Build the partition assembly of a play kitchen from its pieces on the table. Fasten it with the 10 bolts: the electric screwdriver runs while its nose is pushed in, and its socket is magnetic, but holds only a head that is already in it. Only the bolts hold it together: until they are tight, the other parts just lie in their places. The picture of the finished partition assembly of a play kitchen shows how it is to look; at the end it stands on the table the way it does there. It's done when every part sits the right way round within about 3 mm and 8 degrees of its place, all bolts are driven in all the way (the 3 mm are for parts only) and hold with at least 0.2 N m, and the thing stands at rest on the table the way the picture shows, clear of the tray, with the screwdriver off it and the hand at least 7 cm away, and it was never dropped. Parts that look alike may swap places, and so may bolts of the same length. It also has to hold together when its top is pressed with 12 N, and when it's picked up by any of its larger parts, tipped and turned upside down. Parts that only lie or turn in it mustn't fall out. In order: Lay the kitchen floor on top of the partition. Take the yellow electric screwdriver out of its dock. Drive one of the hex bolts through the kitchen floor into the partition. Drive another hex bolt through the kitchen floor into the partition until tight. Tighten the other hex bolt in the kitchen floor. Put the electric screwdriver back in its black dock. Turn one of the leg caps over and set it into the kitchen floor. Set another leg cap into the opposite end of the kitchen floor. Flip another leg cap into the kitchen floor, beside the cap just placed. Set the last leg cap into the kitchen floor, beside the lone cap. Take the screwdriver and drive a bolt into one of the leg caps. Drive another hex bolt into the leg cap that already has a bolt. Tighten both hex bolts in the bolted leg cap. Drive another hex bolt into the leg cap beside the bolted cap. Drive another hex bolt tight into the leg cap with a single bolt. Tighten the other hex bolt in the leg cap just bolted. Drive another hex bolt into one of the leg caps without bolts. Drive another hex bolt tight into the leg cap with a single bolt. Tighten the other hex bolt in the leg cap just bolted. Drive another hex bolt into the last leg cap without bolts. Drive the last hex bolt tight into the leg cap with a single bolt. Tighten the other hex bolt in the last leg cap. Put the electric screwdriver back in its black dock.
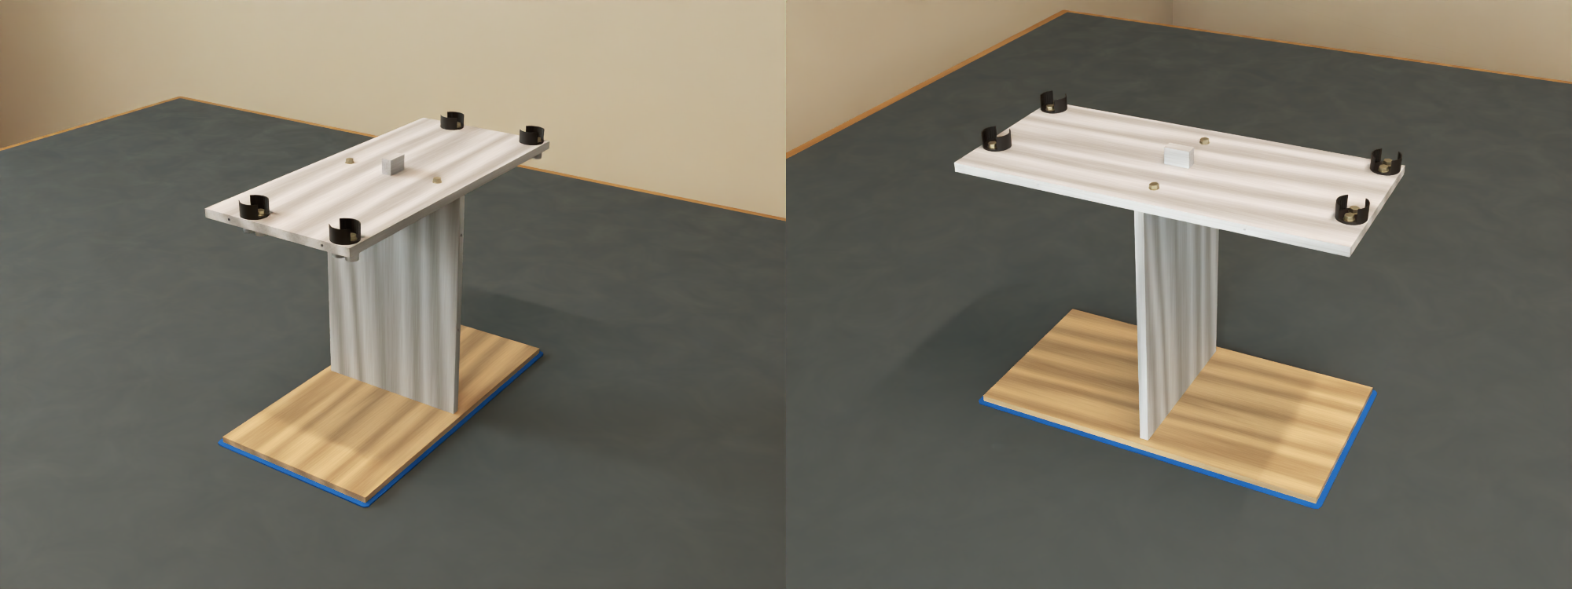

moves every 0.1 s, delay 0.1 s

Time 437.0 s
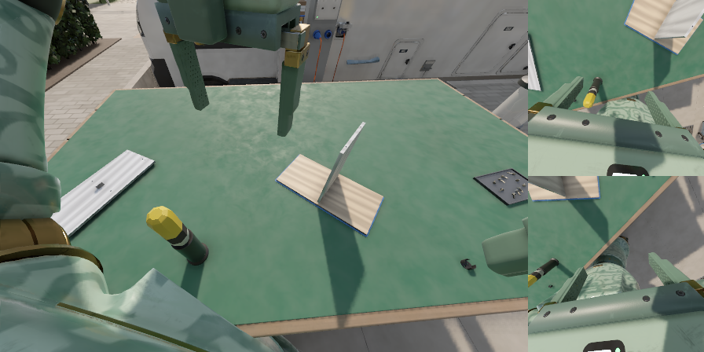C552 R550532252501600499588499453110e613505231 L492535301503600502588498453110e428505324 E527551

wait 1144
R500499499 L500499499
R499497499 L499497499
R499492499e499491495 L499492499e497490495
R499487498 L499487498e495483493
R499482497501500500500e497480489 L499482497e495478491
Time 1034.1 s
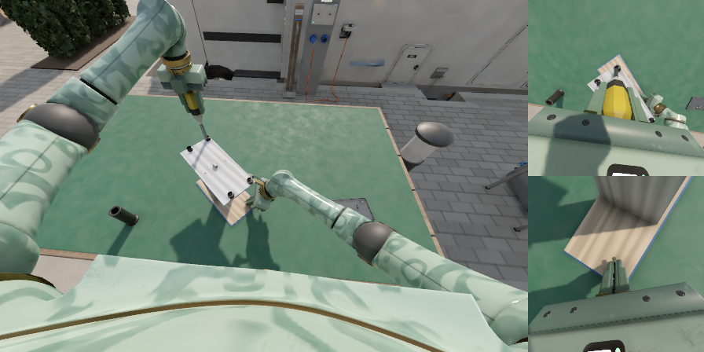C557 R483668328443582506511500599002e561603273 L445592371502600503599499490033e410557310 E505557

L499499499
L500500499
hold
hold
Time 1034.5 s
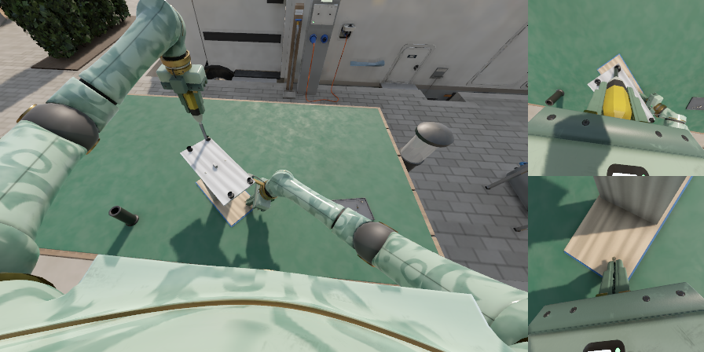C557 R483668328443582507511499599002e561603273 L445592371502600503599499490033e410557310 E505557

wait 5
L500500500
L500501500
L500503500
L501504500
hold
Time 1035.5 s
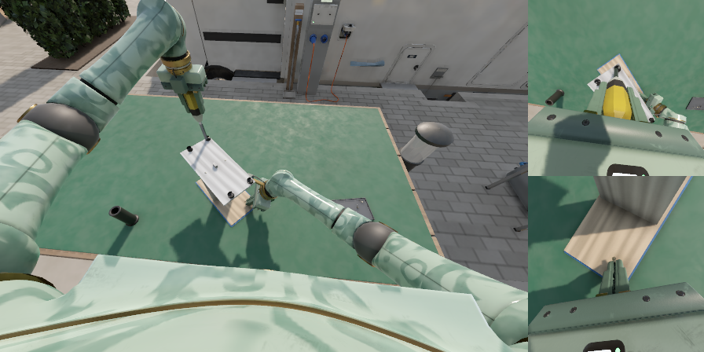C557 R483668328443582507511499599002e561603273 L445592371502600503600499490033e410557311 E505557

hold
hold
hold
hold
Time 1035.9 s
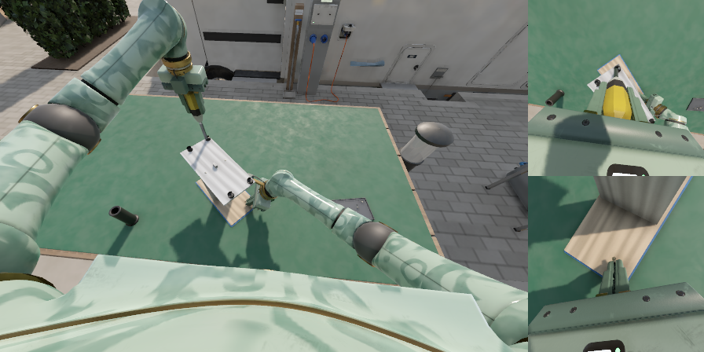C557 R483668328443582507511499599002e561603273 L445592371501600504600499490033e410557311 E505557

hold
hold
hold
L500503499
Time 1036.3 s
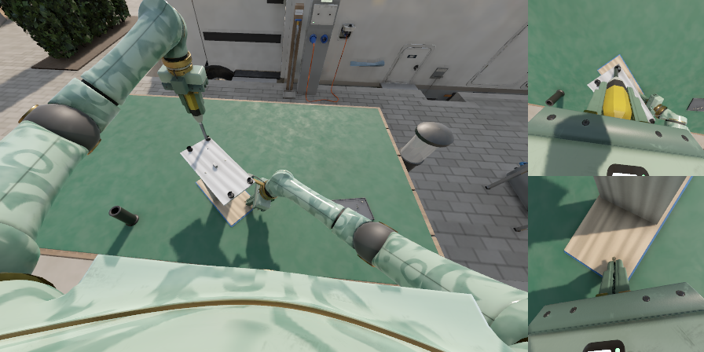C557 R483668328443582507511499599002e561603273 L445592371501600504600499490033e410557311 E505557

hold
hold
hold
hold
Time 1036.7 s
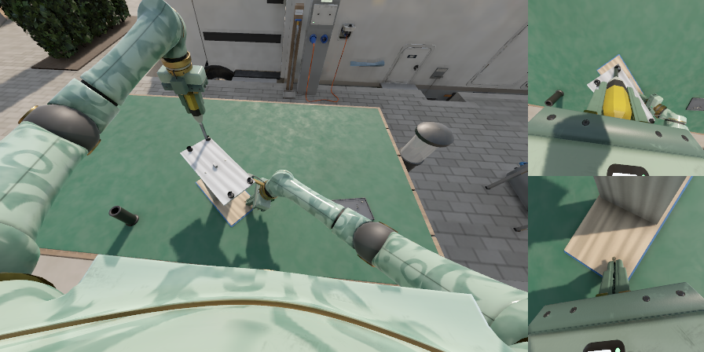C557 R483668328443582507511499599002e561603273 L445592371502600503600499490032e410557310 E505557

L500503499
hold
hold
hold
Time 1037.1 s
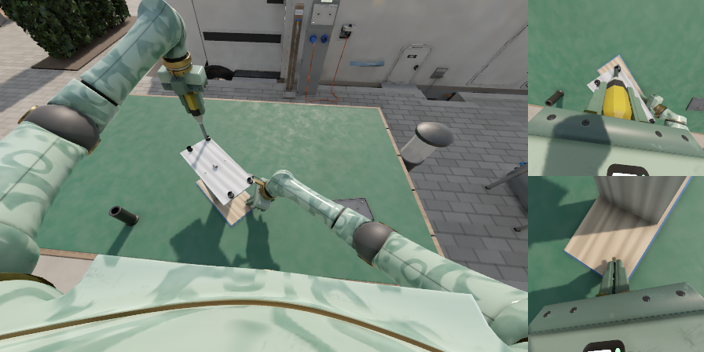C557 R483668328443582507511499599002e561603273 L445592371501600504600499490033e410557310 E505557

hold
hold
hold
hold
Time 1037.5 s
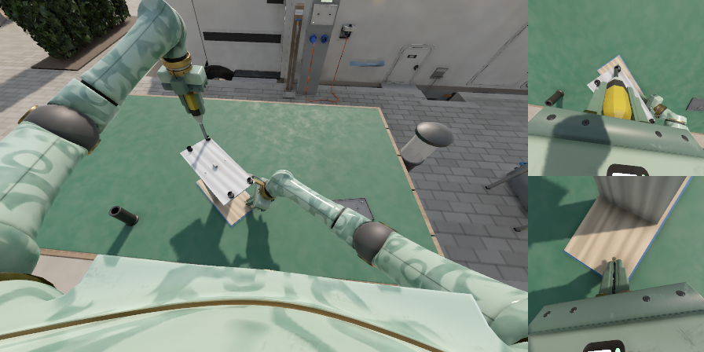C557 R483668328443582507511499599002e561603273 L445592371502600504600499490033e410557310 E505557

hold
hold
hold
hold
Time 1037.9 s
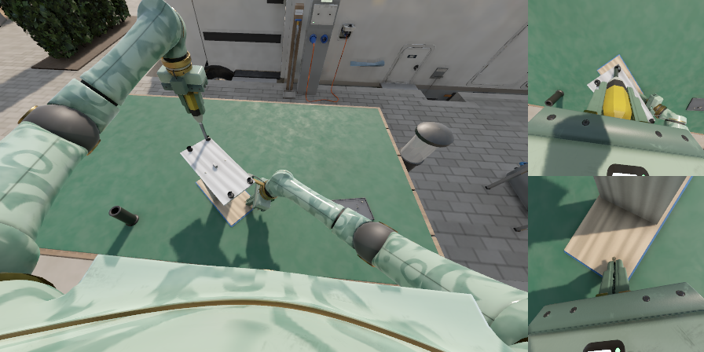C557 R483668328443582507511499599002e561603273 L445592371502600504600499490033e410557310 E505557

hold
hold
hold
hold
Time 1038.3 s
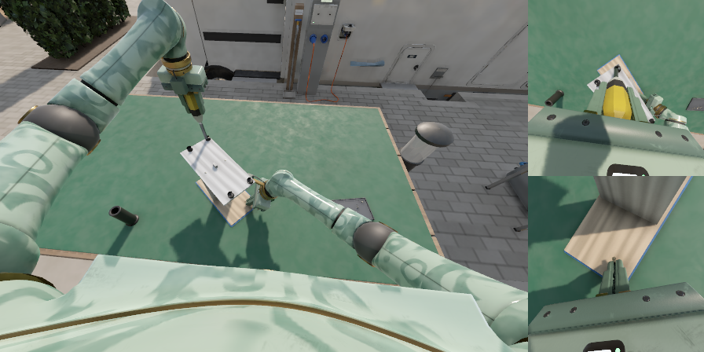C557 R483668328443582507511499599002e561603273 L445592371502600503600499490033e410557310 E505557

hold
hold
hold
hold
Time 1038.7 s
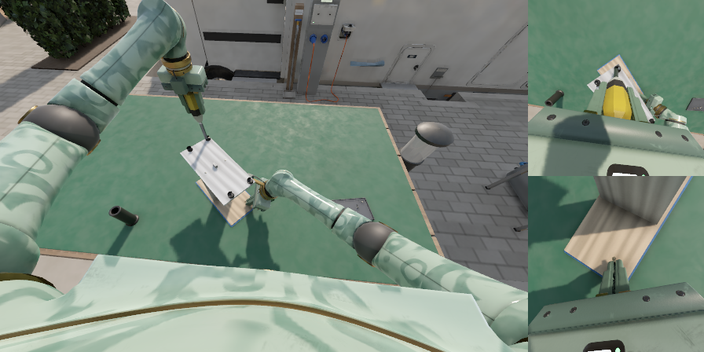C557 R483668328443582507511499599002e561603273 L445592371502600504600499490033e410557310 E505557

L499500500
L499496500
L499495500
hold
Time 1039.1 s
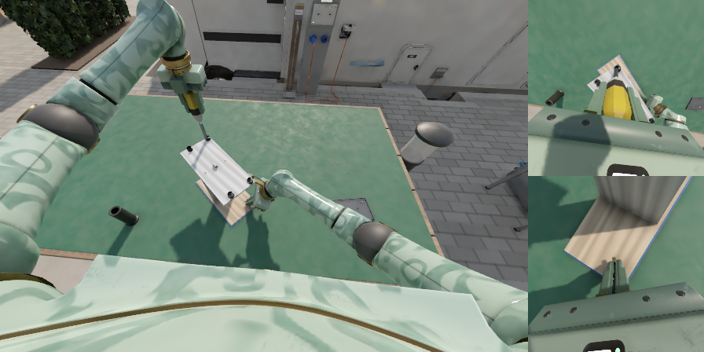C557 R483668328443582506511500599002e561603273 L445592371502600503599499490033e410556310 E505557

L500496500
hold
L500498499
hold
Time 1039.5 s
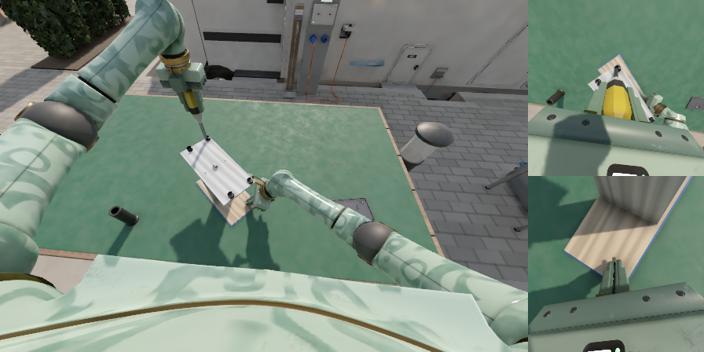C557 R483668328443582506511500599002e561603273 L445591371502600503599499490033e410556311 E505557

L501498499
L501498499
hold
hold
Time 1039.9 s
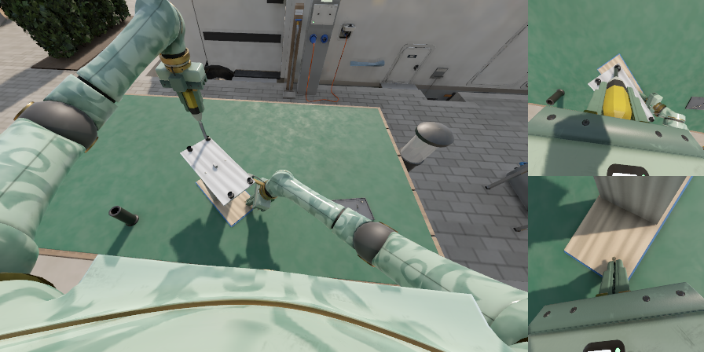C557 R483668328443582506511500599002e561603273 L445591371502600503599499490033e410556311 E505557

hold
hold
hold
hold
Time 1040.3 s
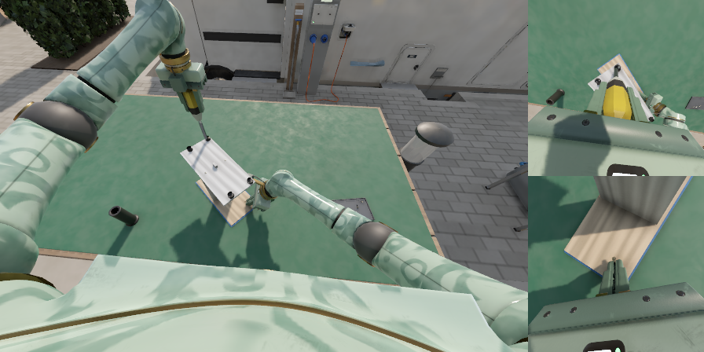C557 R483668328443582506511500599002e561603273 L445591371502600503599499490033e410556311 E505557

hold
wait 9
L500500500
hold
L501500499
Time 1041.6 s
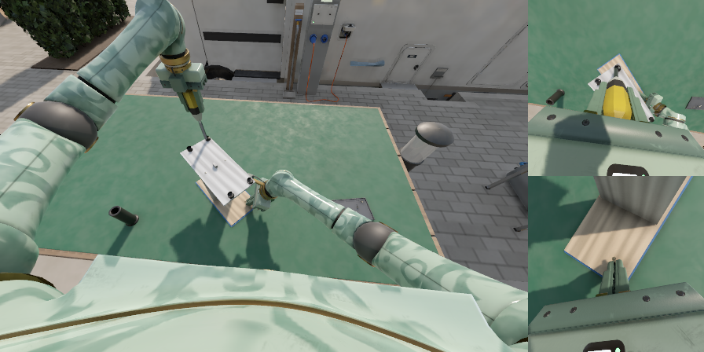C557 R483668328443582506511500599002e561603273 L445591371502600503599499490033e410556311 E505557

L501499498
L500500498
L499500499
L499499501
